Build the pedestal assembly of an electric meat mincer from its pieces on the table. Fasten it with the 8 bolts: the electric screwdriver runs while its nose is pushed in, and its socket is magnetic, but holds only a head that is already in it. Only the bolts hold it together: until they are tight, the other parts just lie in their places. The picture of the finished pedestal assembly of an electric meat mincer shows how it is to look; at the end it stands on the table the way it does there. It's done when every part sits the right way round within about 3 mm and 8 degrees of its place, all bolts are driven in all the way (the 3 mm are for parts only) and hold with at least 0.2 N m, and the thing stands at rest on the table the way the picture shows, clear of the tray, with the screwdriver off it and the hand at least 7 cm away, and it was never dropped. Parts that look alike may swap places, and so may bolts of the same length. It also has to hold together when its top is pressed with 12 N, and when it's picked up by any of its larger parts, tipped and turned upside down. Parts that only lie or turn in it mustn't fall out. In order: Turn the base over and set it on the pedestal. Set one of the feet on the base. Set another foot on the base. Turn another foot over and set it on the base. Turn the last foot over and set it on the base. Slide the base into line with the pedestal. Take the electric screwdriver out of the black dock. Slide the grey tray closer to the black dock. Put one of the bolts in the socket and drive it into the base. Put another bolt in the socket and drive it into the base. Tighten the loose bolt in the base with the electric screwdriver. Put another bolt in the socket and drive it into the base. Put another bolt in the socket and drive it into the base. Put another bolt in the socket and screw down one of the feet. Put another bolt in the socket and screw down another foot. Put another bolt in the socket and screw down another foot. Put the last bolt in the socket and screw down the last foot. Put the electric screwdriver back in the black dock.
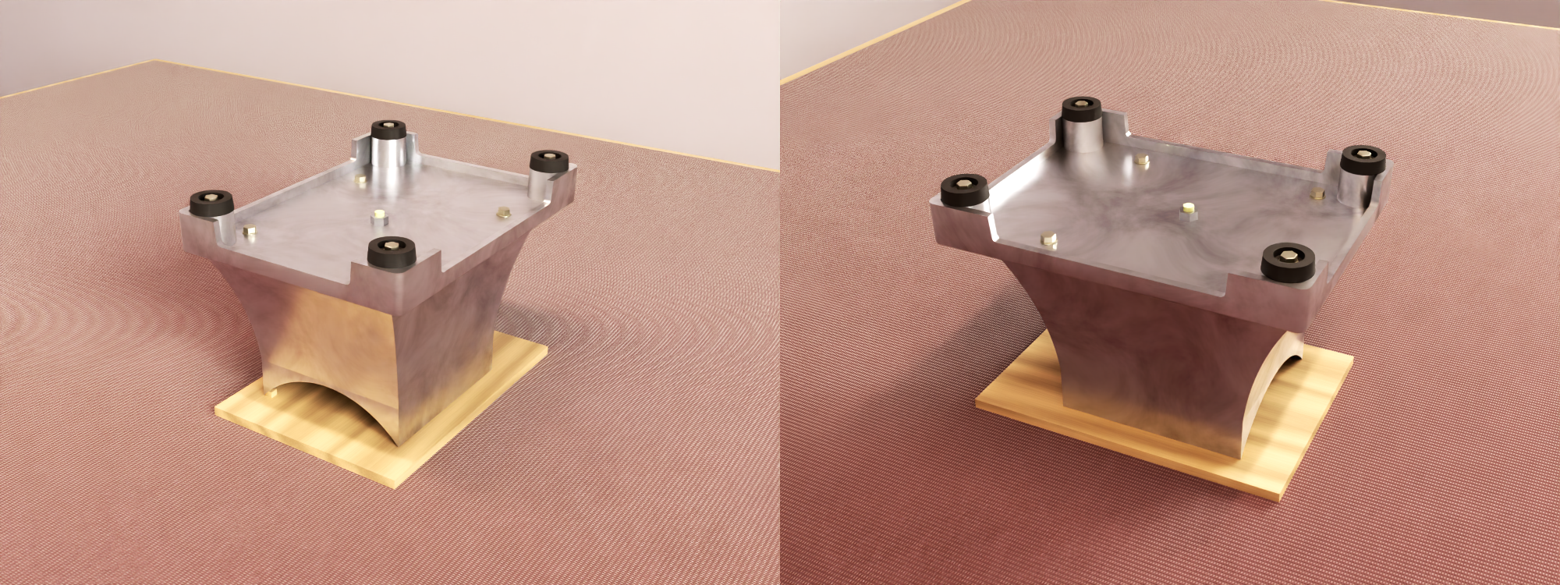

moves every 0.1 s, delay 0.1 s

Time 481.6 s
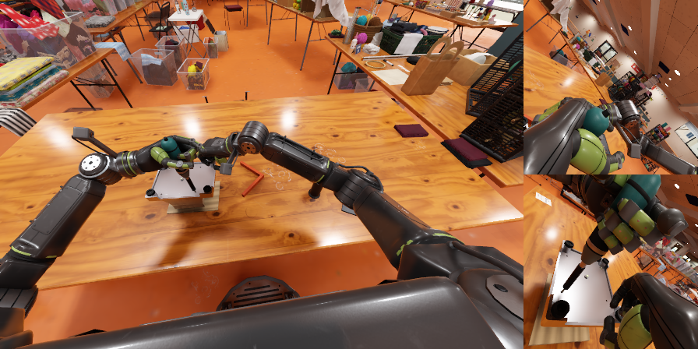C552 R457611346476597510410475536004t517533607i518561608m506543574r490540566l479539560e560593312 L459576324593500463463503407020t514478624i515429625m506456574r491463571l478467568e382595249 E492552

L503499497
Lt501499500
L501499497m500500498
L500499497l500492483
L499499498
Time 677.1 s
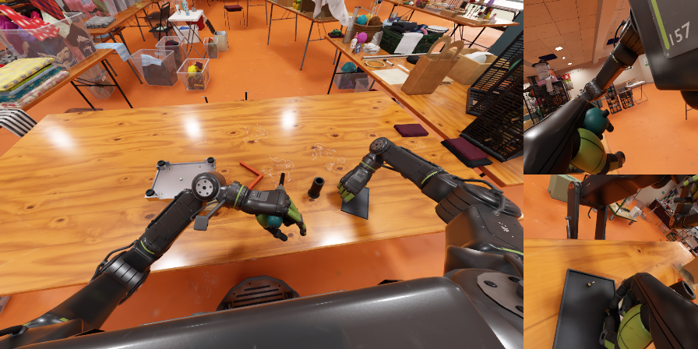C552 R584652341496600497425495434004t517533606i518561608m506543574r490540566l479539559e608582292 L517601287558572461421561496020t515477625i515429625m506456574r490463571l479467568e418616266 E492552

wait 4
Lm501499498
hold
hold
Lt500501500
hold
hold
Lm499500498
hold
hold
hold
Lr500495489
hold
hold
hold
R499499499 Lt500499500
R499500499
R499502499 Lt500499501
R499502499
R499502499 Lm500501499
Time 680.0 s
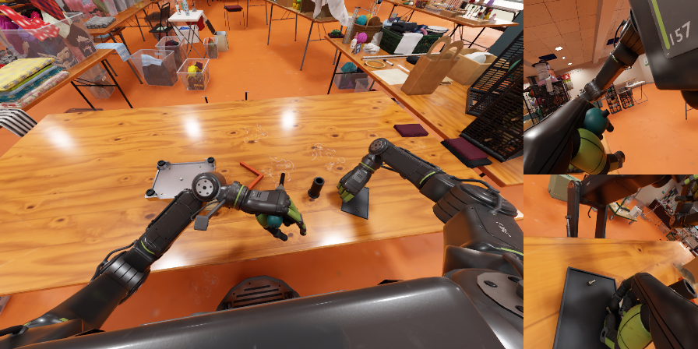C552 R584654341496600497425495434000t518538604i519556605m506543573r490540564l479539558e607583293 L517601287558572461421561496019t515477624i515429625m507457574r491463571l478467568e418616266 E492552

Rm500500497r500500497
R500501498t501507497i501493497m500500497r500500497l500500498 Lm500500498l500492484
R500502498t500506498i500493497m500500497r500500497l500500498
Rt500502500i500496499m500500497l500500498 Lt500501500m499500498
Rt500499502i500499501r500501498l500501499
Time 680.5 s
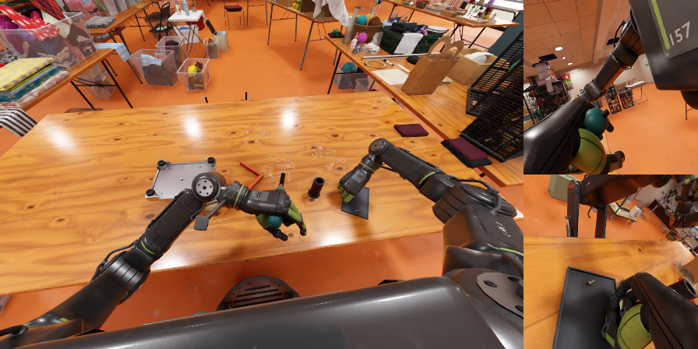C552 R585654341496600497425495434000t518541603i520555605m506543568r490540560l479539554e607583293 L517601287558572461421561496019t515477624i515429625m507457574r490463571l479467568e418616266 E492552

Rt500498502m500501500r500502500l500501500 Lm499499499
Rm500500502r500501501l500500502
Rt500501500r500500502
Rt500502500i500498500 Lm500500498l500492484
Rt500503500i500497500
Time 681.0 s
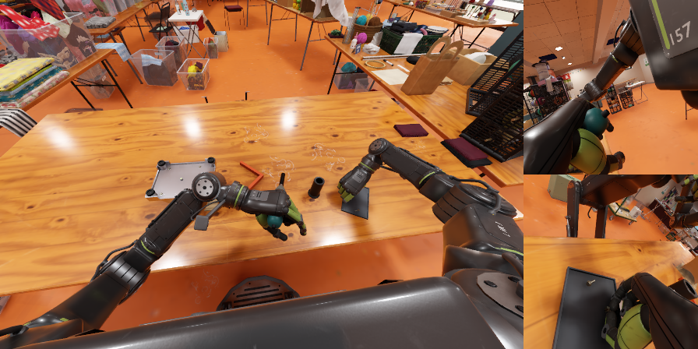C552 R584654341496600497425495434000t518539604i520554605m506544567r490541560l479540554e607583293 L517601287558572461421561496020t515478624i515429625m506456575r490463571l478467568e418616267 E492552

Ri500497499
Rt501504499i501496499m500501499r499501499l500501499
Rt501505498i501495498 Lm501500498
Rt501506498r500501499 Lt500499500
Ri501494498m500500499r500500499l500500499e489528492
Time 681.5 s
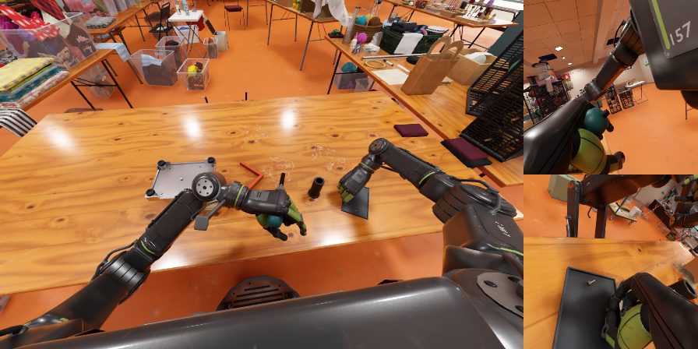C552 R584654341496600497425495434000t518540604i520554606m506544567r490541560l478540554e607583293 L517601287558572461421561496020t515478624i515429625m506456574r490463571l478467568e418616267 E492552

Rt501507497i501493497r500500498
R501502497t501507497m500500498l500500499
R502500498500500499500i500492496r500501499
R503499499t501506498i500493497r500501499l501500499
R502498499501499499500t501503499i500496498 Lm499499499
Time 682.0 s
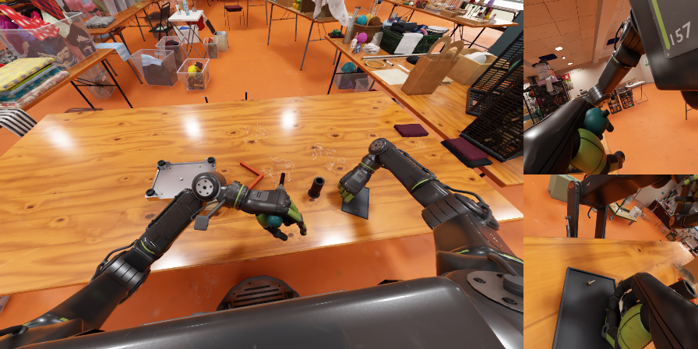C552 R585653341496600497425495434000t518541604i520554606m506544565r490542558l478541553e604589291 L517601287558572461421561496020t515477624i515429625m507456574r490463571l479467568e418616266 E492552

Rt500501500i500498499m500500502r500499501l501500501
R500497499m500500503r500499503l500499502
R500494499m500500503l500499503 Lm500500498
R499490499t501502500i501497499m500500502r500500502
R499487498m500500502 Lt500500501
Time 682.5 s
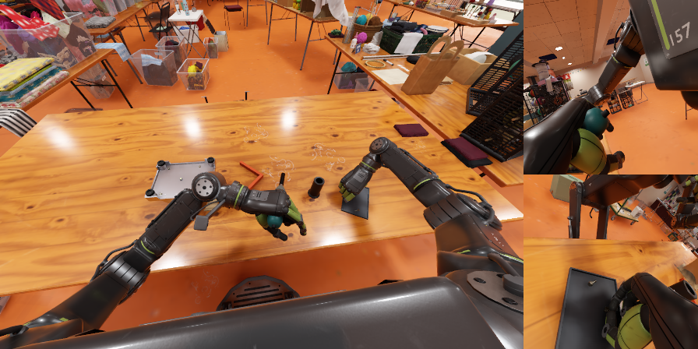C552 R585653341497600497425496433000t518540605i519554607m506544567r490541560l479540554e605589290 L517601287558572461421561496020t515477624i515428625m506456575r490463571l479467568e418616266 E492552

R500485498t501503499i501496498
R501483499t501504498i501495497m500499500 Lr500495489
R501476500t501505498m500500499l500500499 Lt501500500
R499469500499501500500i501494497r500500499
R492461500498502500500t500506497i500494496m500500498l500501499e508483502
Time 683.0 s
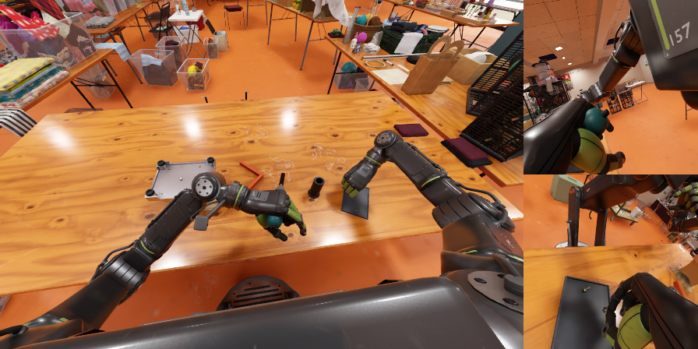C552 R586644341497600497425496434000t518540605i520554607m506544569r490542561l478540555e608586289 L517601287558572461421561496021t515478625i515429625m506456574r491463571l479467568e418616266 E492552

R484458499496504499500t500507497i500493496r500500498e508478505
R472463496493508497500t501507496i501492495l501501499 Lt500499499
R461472493490511496500t502508496m500501499e496494508
R455478494489512496500t501508495i502491494m500501499r500501499l500500499 Lm501500498
R454481496488513495500t501509495m500501498l500500499 Lt499499500
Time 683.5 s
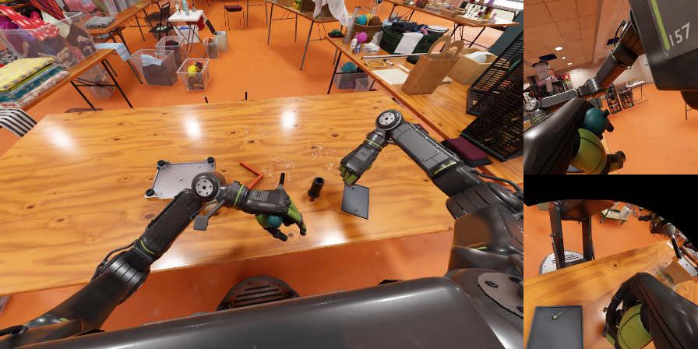C552 R575625340500599488418493443000t518541606i519554607m506544566r490541559l479541554e610578292 L517601287558572461421561496020t516478624i515429625m506456574r491463571l479467568e417616266 E492552

R454483498488513494500i502490494r500501498l500500499
R455483499489513494500t501510494i502490493
R458485500489512493500t501511494i502489493m500500499l500501499
R460487501488512491500i502489492l500501499 Lm500500498
R462490504489512490500m500500499r499500499 Ll499493484
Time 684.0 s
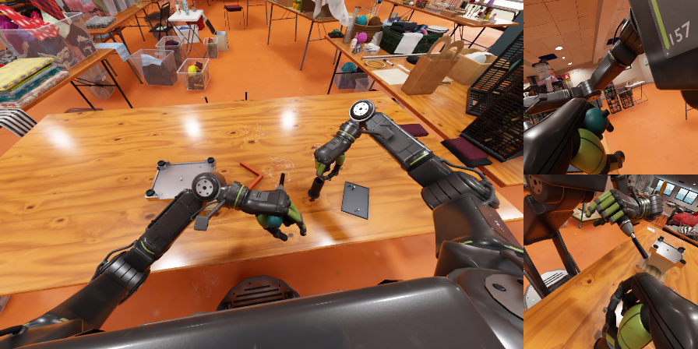C552 R551616338506594466407494465000t518541606i520554607m506545564r490543557l478541552e601580300 L517602287558572461421561496019t515477624i515429625m507456574r491463571l479467568e418616266 E492552

R463492506490511490500m500500499l500500499e475496520 Lt500501500m499500499
R465493507491511490500 Lr499495489
R466494509491511489500r500501499
R468497510491511488500 Ll500492484
R469499511492511487500 Lm500500498
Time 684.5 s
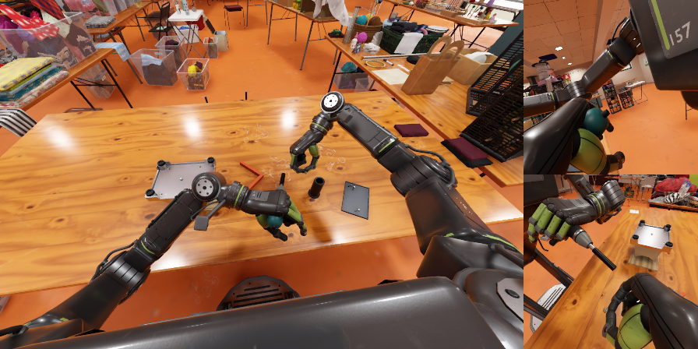C552 R532612341515583446401508485000t518541606i519554607m507545563r490543556l478542551e587579310 L517601287558572461421561496020t515478624i515429625m506456575r490463571l478467568e418616266 E492552

R471500510493510487500
R474500506494509488500
R481497495496507491500
R488494485498505495500 Lt500499500
R494492483 Ll500492484
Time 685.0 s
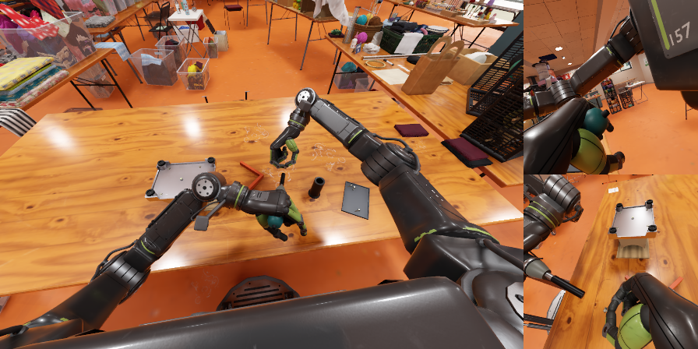C552 R518611344521571432404529500000t518541606i519554607m507545563r490543556l478542551e573576317 L517601287558571461421561496020t515478624i515429625m506456574r490463571l478467568e418616266 E492552

R497493486
R499496492
R499498497
hold
Rt502511494
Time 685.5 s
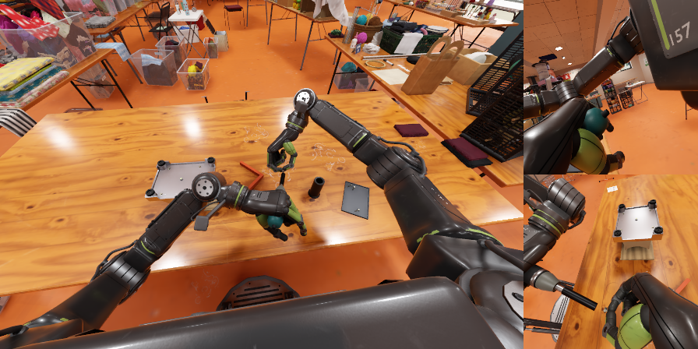C552 R516609339521570432405530502000t518541606i519554607m507545563r490543556l478542551e576578315 L517601287558572461421561496020t515477624i515429625m506456574r490463571l479467568e418616266 E492552

hold
Lt501500500
hold
hold
Lm501499498
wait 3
Lt499500500m500500498
hold
hold
Lm499500498r500495489
hold
hold
Lt500500501
hold
hold
Lm500500499
hold
Lt500499499
hold
hold
Lt500499500l499493484
hold
Lm501500498
hold
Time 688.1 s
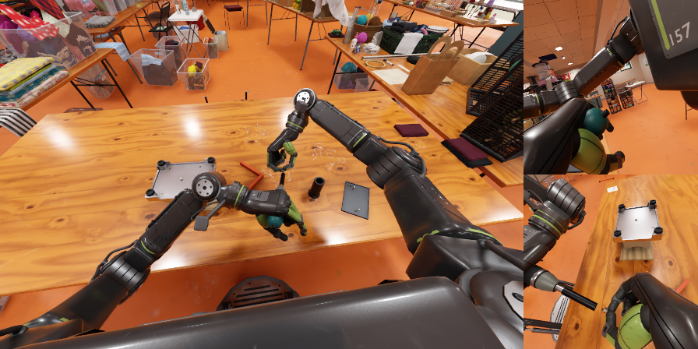C552 R516609339521570432405530502000t518541606i519554607m507545563r490543556l478542551e576578315 L517601287558572461421561496020t515477624i515429625m506456574r491463571l478467568e418616266 E492552

Ll500492484
hold
R500498496 Lm500500498r499495489
R500497493
R500496493 Lm499500498
R500496494 Lt500500499l500492484
R499497495
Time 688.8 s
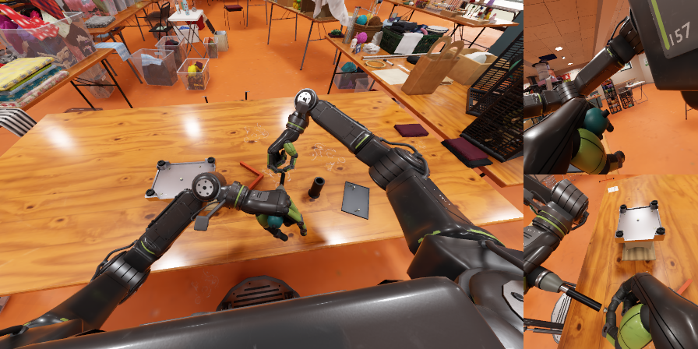C552 R516608337521570432405530502000t518541606i519554607m507545563r490543556l478542551e577578315 L517601287558572461421561496019t515477624i515429625m506456574r490463571l478467568e418616266 E492552

R499498496
R499498496 Lt500501500
hold
R499499496 Lt500501501
R499500496
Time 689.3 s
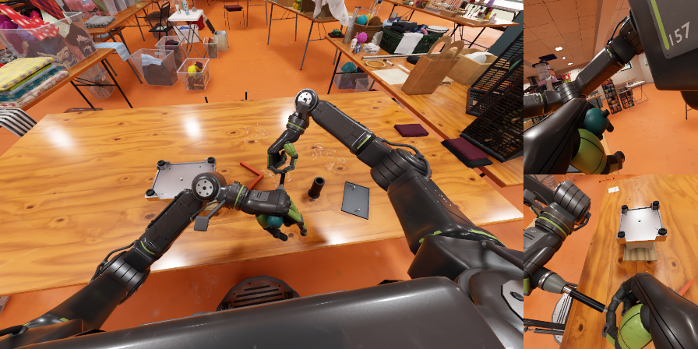C552 R516608336521570432405530502000t518541606i519554607m507545563r490543556l478542551e578578314 L517601287558572461421561496020t515478624i515429625m506456574r490463571l479467568e418616266 E492552

R499500496t502510494
Lt501499500
hold
R499500497 Lm501500499
R499500496502501502500
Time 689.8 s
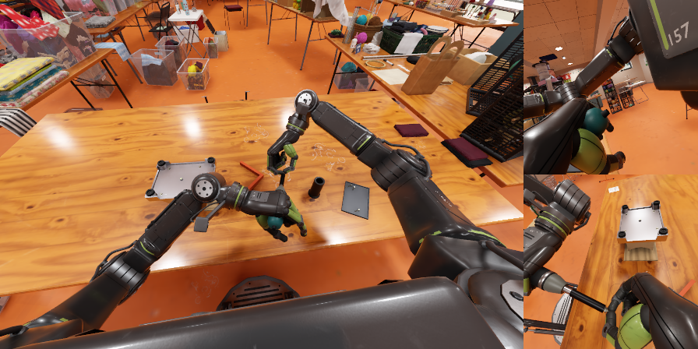C552 R516608335521570432405530502000t518541606i519554607m507545563r490543556l478542551e578579314 L517601286558572461421561496020t515478624i515429625m506456574r490463571l479467568e418616266 E492552

R499499496504503505500 Lt500499500
R500498497505504509500
R501498497507506513500t502510495e523507486
R501499497508507516500t501507497i502491494 Lm499500498
R501498497508508516500t501504499i501493495m500500501r500499501l501500501 Ll499493484
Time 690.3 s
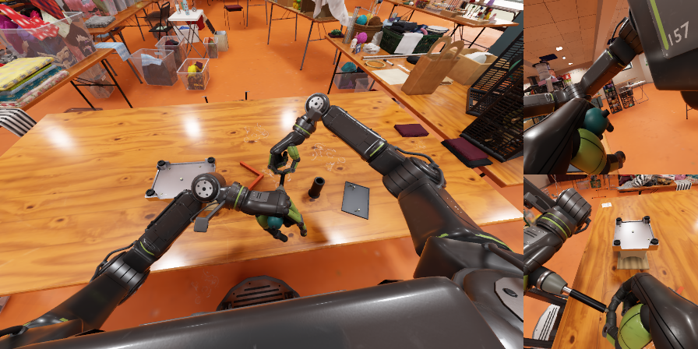C552 R516608335504578437402514512000t517541605i519554607m507545563r490543556l478542551e585581310 L517601286558572461421561496020t516478624i515429625m507457574r490463571l479467568e418616266 E492552

R501498497507508516500t501501500i501496497m500499503r500499503l501499502 Lt499499500
R501499497506507516500m500499504r500499504l501499503
R500499497505507517500m500499504r500499503l501499503
R501499498505507517500t501503499i501495496r500499502 Ll500492484
R501499498504507517500i501494496
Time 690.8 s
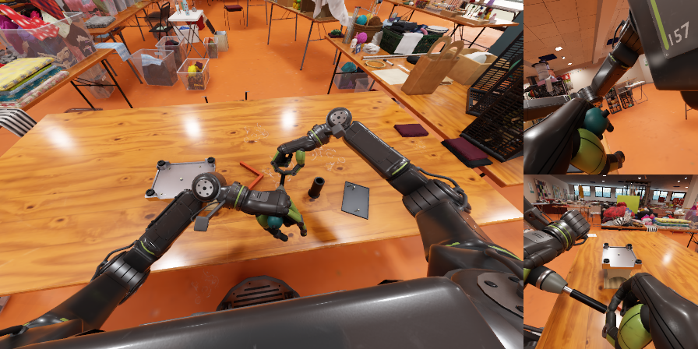C552 R515608335471580448405483525000t517540606i519554608m507543568r490542560l479540554e596588299 L517601287558572461421561496019t515477624i515429625m506457574r490463571l478467568e418616266 E492552

R501499497504506518500t501504499 Lm500499499
R501499497504506518500t501505498i501493495m500501500 Lt500501500
R500499497504506517500i502492495m500501499r500500499l500500499
R500499497504506517500t502506497i502492494e505515479
R500500497504507517500i502491494m500500499r500501499 Lm500500498
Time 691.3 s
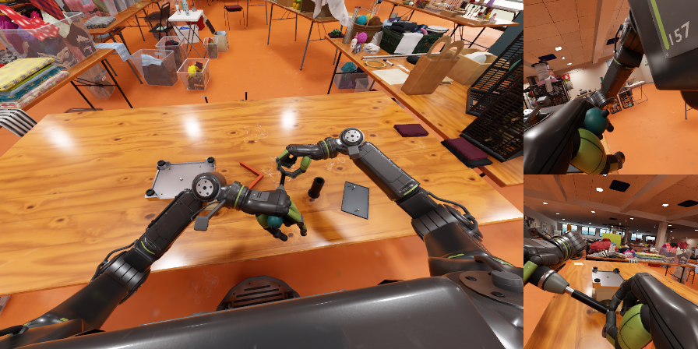C552 R515607335441570459419452533000t518540606i520554607m507544567r490541560l479540554e601596288 L517601287558572461421561496021t515478624i515429625m506456575r490463571l479467568e418616266 E492552

R500500497503507517500t501507497m500500499r500501499l500500499 Lt500499500r500494489
R500500497503506518500t501508496i501490493m500500498r500501499
R500500497504506517500r500500498l500501499
R499500497504506515500t501509495i501490493l500501499
R499500497502504511500t501510494i501490493m500500499r500500499l500501499
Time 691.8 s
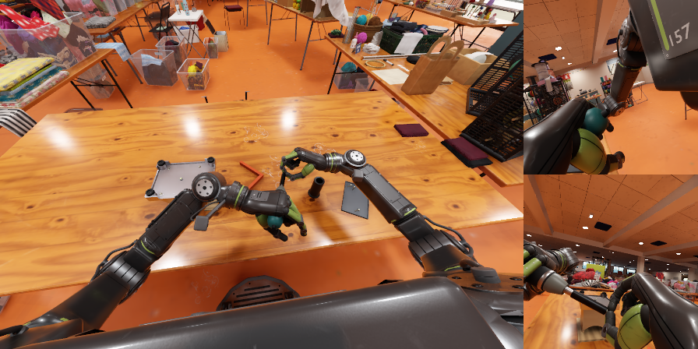C552 R515607336418549471443427538000t518540606i520553607m507544565r490542558l478541553e600606277 L517601287558572460421561496020t515478624i515429625m506456574r491463571l479467568e418616266 E492552

Rt501511494i501489493m500501498r500501499 Lt501499500r499495489
Rt502511493l500500499
Rr500501499 Lm501500498
Rt502512493
Rr500500499
Rm500500499
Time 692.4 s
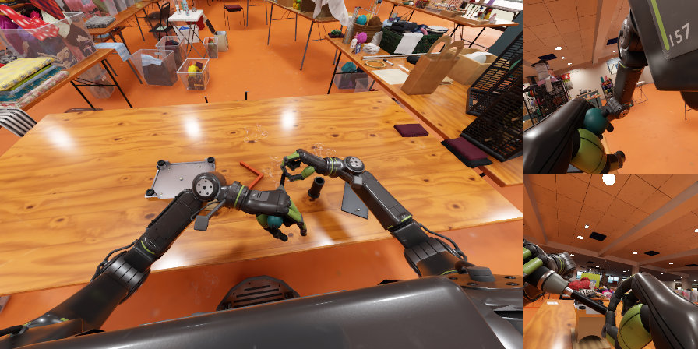C552 R515607336414544474449423539000t518540607i520553607m507545563r490543556l478541551e598610273 L517601287558571460421561496020t515477624i515429625m507456574r491463571l479467568e418616266 E492552

hold
Lm500500499
Lt499500500
Lm499500499
hold
hold
hold
Rt502512492
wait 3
Ll500492484
hold
Lt501500500
hold
hold
Ri501489493
R498500497t502510493i501491494
Rt501505498i500496498
R499499497t500499500i500501500 Lm500499498
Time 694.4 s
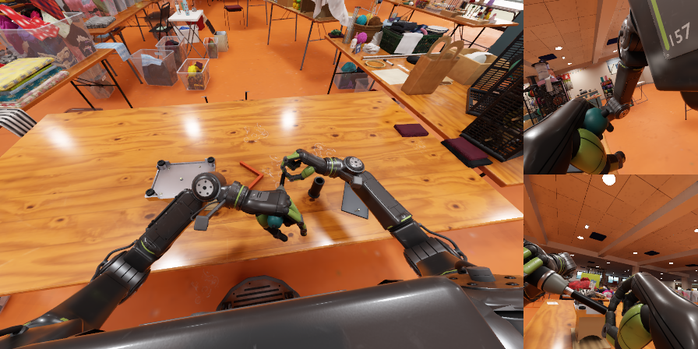C552 R514607336414544474449423539000t518540607i519553607m507545562r490543556l478541551e598610273 L517601287558571460421561496020t515478624i515429625m506456574r491463571l479467568e418616266 E492552

Rt500497500i500503500 Lt499500500
Rt500495500i500505500
R500500500t501492500i500507500m500499504r500499502l500500501 Lm500500498
R500501503t500495500i499507501m500498507r500498506l501498505
R500502507i499504501m500498507r500499505l500499504 Ll499493484
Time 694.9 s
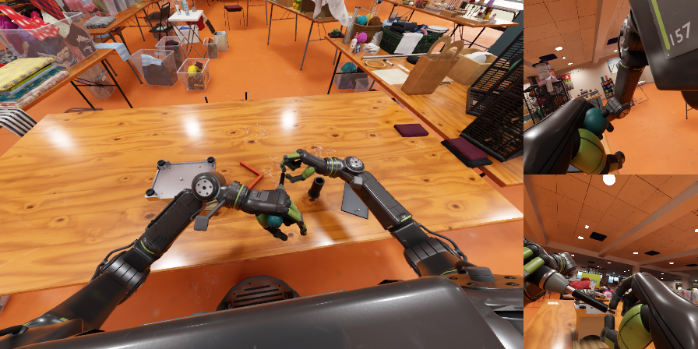C552 R515607336414544474449423539003t518534606i519560607m507544565r490542557l478541552e598610274 L517601287558572461421561496020t515478624i515429625m506456574r491463571l479467568e418616267 E492552

R501504511i499500501m500500506
R501504512m500500505r500500502l500500502
R501503510
R500501506r500500502 Ll500492484
R500500501r500500502l501500502
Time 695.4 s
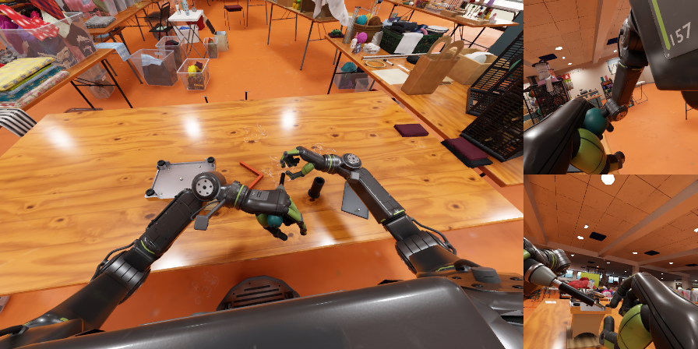C552 R516609341414544474449423539005t518532607i518562608m507543574r490541563l478540557e594610277 L517601287558572461421561496020t515478624i515429625m506456574r490463571l478467568e418616266 E492552

Rr500500502 Lt500500499
hold
Rr500499501l500499501
Lt501500500m501500499
Rr500499501
hold
Lt500499501
Lm500500498
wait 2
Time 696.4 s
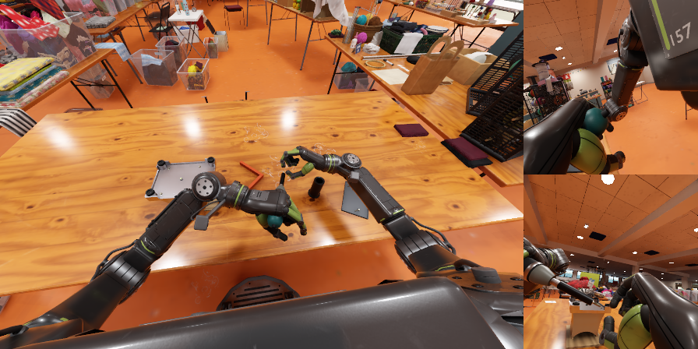C552 R516610342414544474449423539005t518533607i518562608m507543574r490540566l479539559e594610278 L517601287558572461421561496020t515478625i515429625m507456574r490463571l478467568e418616267 E492552

Lm499500498
hold
hold
hold
Ll500492483
Lt499500500
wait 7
Lm501500498
Ll500492484
Lt500500499
hold
hold
Lm500500499
Lt501499500m499500499
hold
Lt501500501
hold
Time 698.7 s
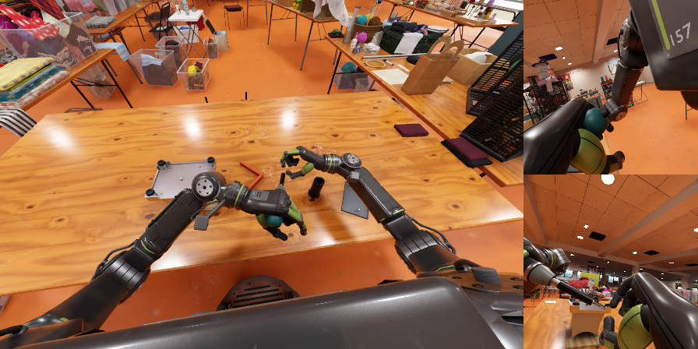C552 R516610342414544474449423539005t518533607i518562608m507543574r490540566l479539559e594610278 L517601287558572461421561496020t515477624i515429625m506456575r490463571l479467568e418616267 E492552

Lm500500498
hold
Lt500499500
hold
hold
Ll499493484
Lt499499500
hold
Ll500492484
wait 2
Lm501500498
R500500503 L496495501499499500500l500492484
R501503509 L491490505496497500500
R493503511502499497500e494495514 L486485509492495499500
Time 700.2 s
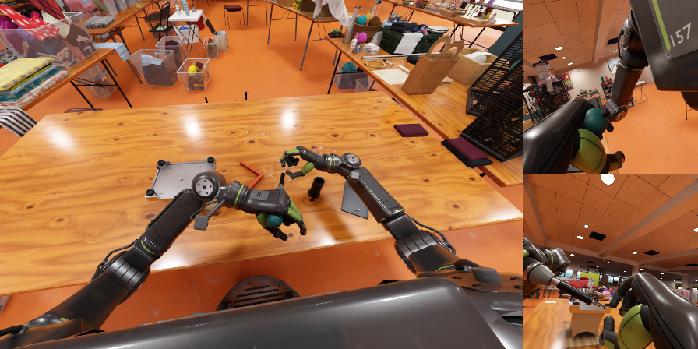C552 R516610342414544474449423539005t518533607i518562608m507543574r490540566l479539559e594610278 L516601287558571460421561495020t515477625i515429625m507456574r490463571l479467568e418616267 E492552

R480501509505498492500 L482482513488494498500
R469498506507498488500 L479480515486493498500m500500498
R462495504508498486500 L477480516485492498500
R459494503509498485500 L477479516485492498500t500500499m499499499
R458496502510498485500 L478479517485493498500
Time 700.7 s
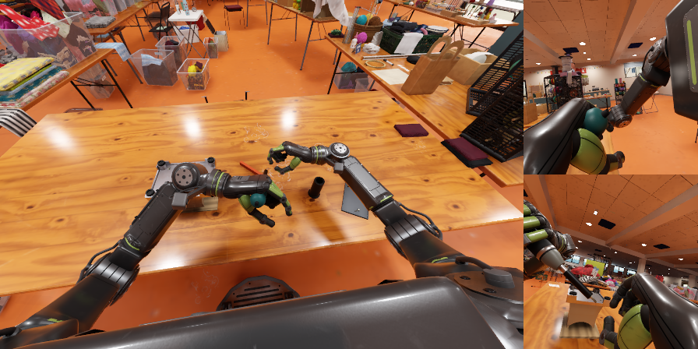C552 R505611347423559475436429530005t518533607i518562608m507543574r490540566l479539559e589606288 L507591294566559452425560471020t515477625i515429625m507456574r490463571l479467568e412614265 E492552

R457497501510498485500e485486525 L479478517485493498500
R458498501509498485500 L479478515485492498500m500500498
R459499500509498485500 L479478514485492498500
R459501499509498485500 L480478514485492498500t501500500
R459499499509498485500 L479479514485492499500t501500501
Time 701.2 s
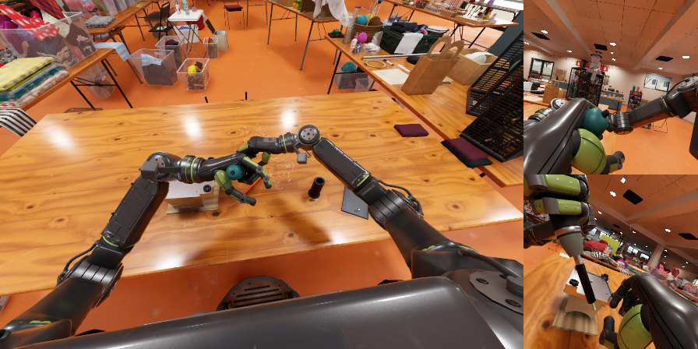C552 R483611349444581484417446516005t518533607i518562608m507543574r490540566l479539559e580599301 L496580303575540448434550444020t515478624i515429625m506456574r490463571l478467568e405611263 E492552

R459497500509498485500 L478479515485493499500
R461496500509498486500 L477480515485493498500
R465497499508498488500e468478519 L477480515485492498500
R473497499507498490500 L478480514485492498500
R483497499505499493500 L481479513485492498500
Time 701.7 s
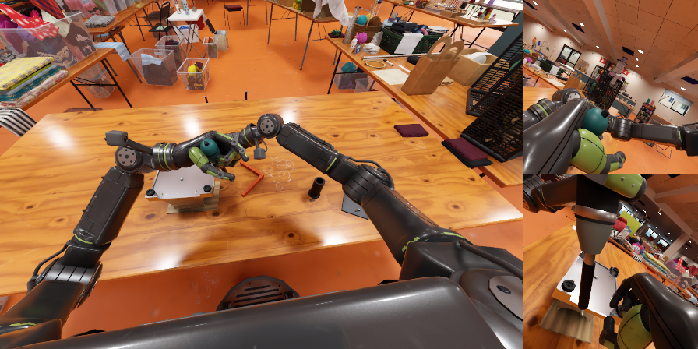C552 R462612349468595496405468505005t518533607i518562608m507543574r490540566l479539559e563589313 L484569312584521450446532422020t515478625i515429625m506456574r490463571l478467568e397606262 E492552

R492498499 L482478513485492499500t500499500
R498499499501500499500 L482477513485492499500e481481500
L482483513486493499500
R501498499 L484493512488494499500
L490504508492496499500t499500500l499493484
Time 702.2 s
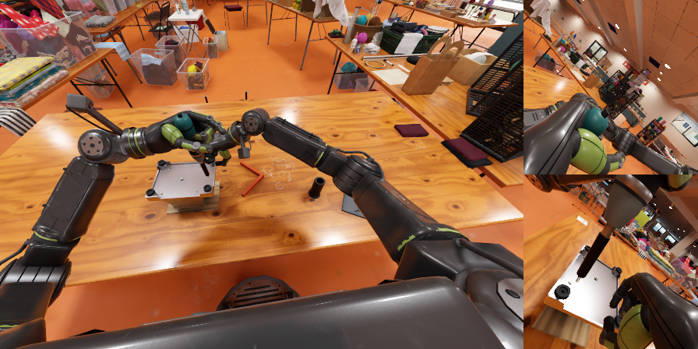C552 R457612350475597501403475503005t518533607i518562608m507543574r490540566l479539559e558585316 L475558320591505458458511410020t515478625i515429625m506456574r490463571l478467568e388597260 E492552

L497515503497498500500
L501517500
L502513499l500492484
L501508499
hold
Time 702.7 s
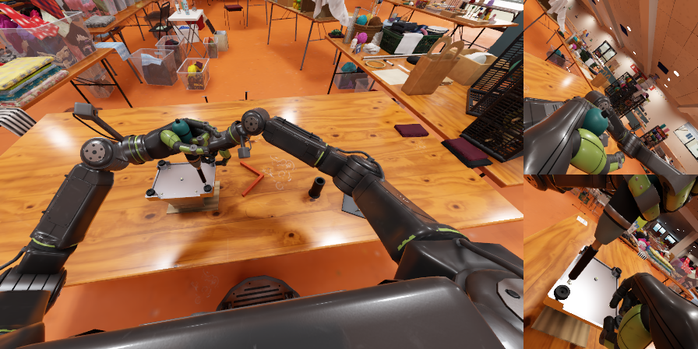C552 R457611350475597501403475502005t518533607i518562608m507543574r490540566l479539559e558585316 L471564323593499463463503407020t515478625i515429625m506456574r490463571l478467568e388599257 E492552

hold
hold
Ll501492484
Lt500499499m501500498l500492484
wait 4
Lm500501498
Lt500501501
Lm499500499
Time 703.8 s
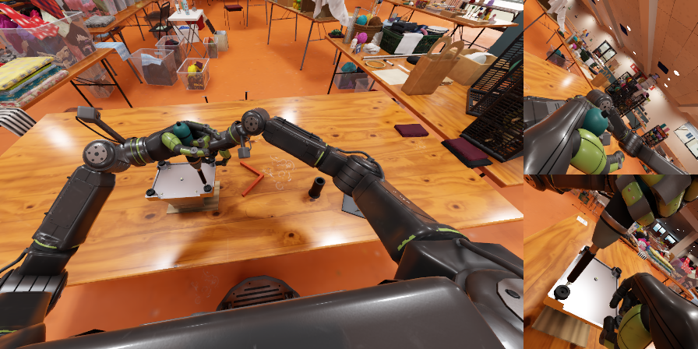C552 R457611350475597501403475502005t518533607i518562608m507543574r490540566l479539559e558585316 L471565323593500462463503407019t515477624i515429625m507456574r490463571l478467568e388600256 E492552

hold
Lt501500500
Lt501499500l500493484
hold
Lm500500498
Lr500494489
hold
hold
hold
Lt500499500
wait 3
Lt499500500r499495489
hold
hold
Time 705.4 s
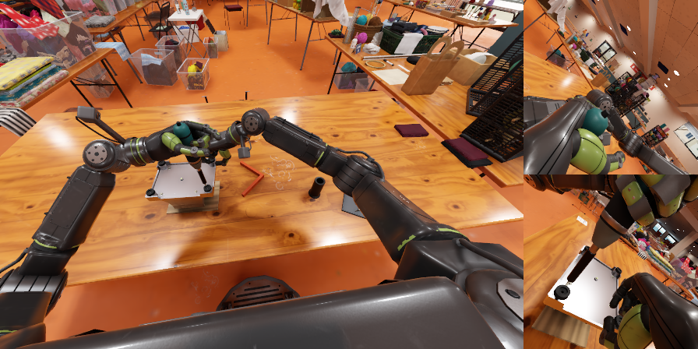C552 R457611350475597501403475502005t518533607i518562608m507543574r490540566l479539559e558585316 L471565323593500462463503407020t515478624i515429625m506457574r490463571l478467568e388600256 E492552

Lm501500498
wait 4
Lm500499499
hold
L502499499m499500499
L502502499
L502505499t501500500
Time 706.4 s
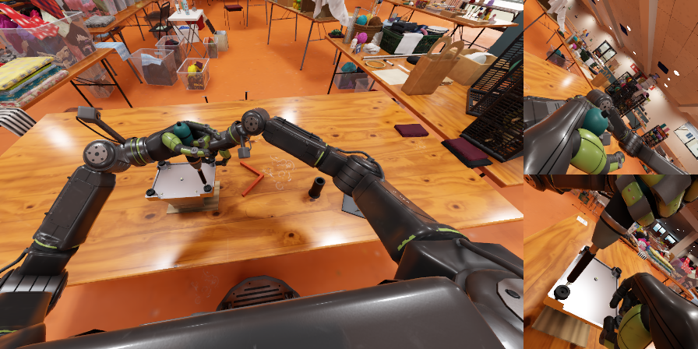C552 R457611350475597501403475502005t518533607i518562608m507543574r490540566l479539559e558585316 L471565323593500463463503407020t515478624i515429625m506456575r490463571l478467568e389600256 E492552

L502507500m500500498l500492484
L503506500
L502504500
L501502499
L500501499
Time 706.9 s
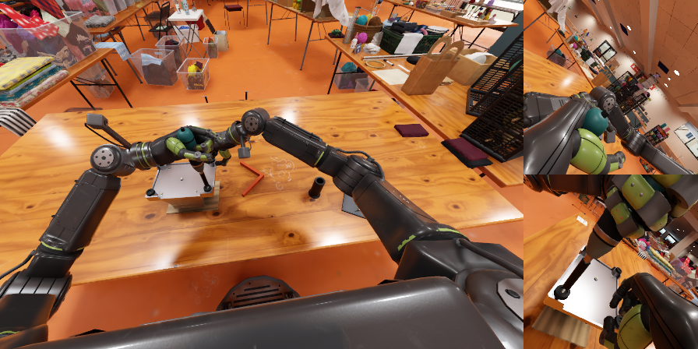C552 R457611350475597501403475502005t518533607i518562608m507543574r490540566l479539559e558585316 L471569324593500462463503407020t515478625i515429625m506456574r490463571l478467568e390602255 E492552

L499500499
L499500499
hold
L501500499t499499499
L502501499
hold
Lr500495489
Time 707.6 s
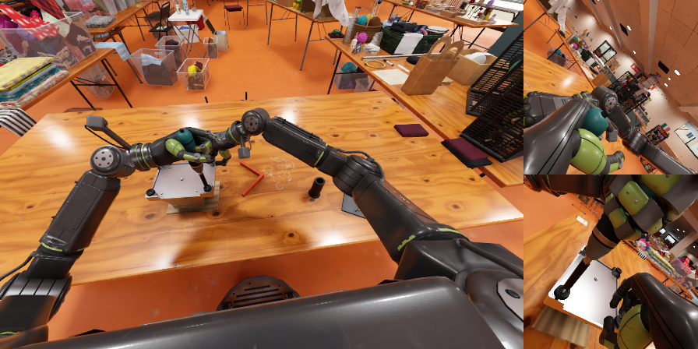C552 R457611350475597501403475502005t518533607i518562608m507543574r490540566l479539559e558585316 L471569324593500463463503407019t515477624i515429625m506456574r490463571l478467568e390602255 E492552

hold
Lt500500501
hold
hold
Lt501500500
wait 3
L501499499
L501496499m501500498
L501492499
L502489498
L503490498m500500498r499495489
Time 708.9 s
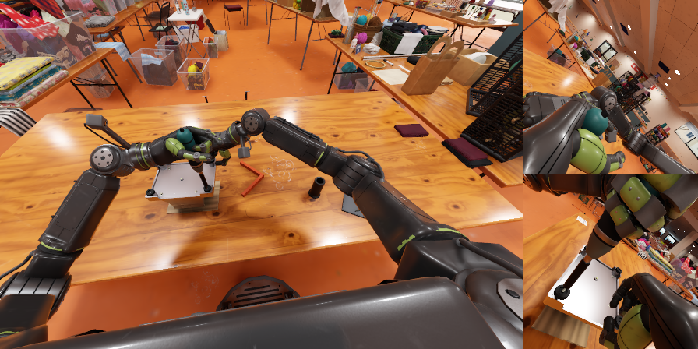C552 R457611350475597501403475502005t518533607i518562608m507543574r490540566l479539559e558585316 L471569324593500462462503407020t515478624i515429625m507456574r491463571l478467568e389601255 E492552

L504491499
L503491500
hold
Lt499500500
Lm499500498
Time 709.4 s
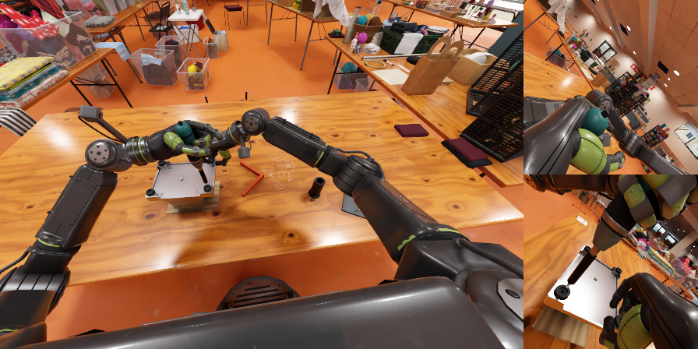C552 R457611350475597501403475502005t518533607i518562608m507543574r490540566l479539559e558585316 L471565324593500462462503407020t515478624i515429625m507456574r490463571l478467568e389600257 E492552

hold
hold
hold
hold
hold
Lt501500500
hold
Lm500500499
Lm501500499
Lt500499500
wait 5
Lm499499498
hold
hold
hold
